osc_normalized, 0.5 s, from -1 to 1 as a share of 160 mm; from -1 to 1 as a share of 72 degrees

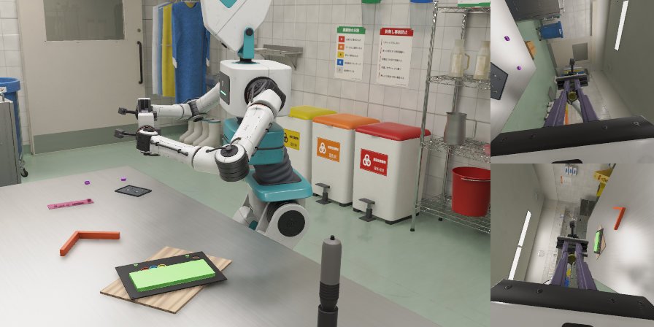R 421 -13 1035, 0 100 0, 0 0 -100, 19. L 423 11 1036, 0 -100 0, 0 0 100, 29. Base. Camera 458 1838 1400, -20 -94 -27, -98 20 1

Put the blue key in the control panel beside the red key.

[-0.003, -0.002, 0.000, 0.000, 0.000, 0.000, 0.48, 0.003, 0.002, 0.000, 0.000, 0.000, 0.000, 0.78, 0.000, 0.000, 0.000]
